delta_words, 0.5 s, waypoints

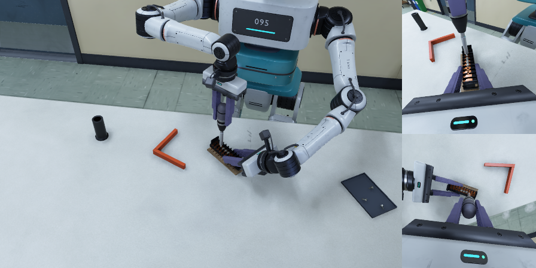R 69 794 875, 0 100 0, -77 0 64, 35. L 105 932 837, -53 57 63, 77 0 64, 38. Base. Camera 961, 0 70 71, 100 0 0

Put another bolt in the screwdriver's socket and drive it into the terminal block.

R left 1 down 3 tipaway 0 close 10 L right 0 close 10
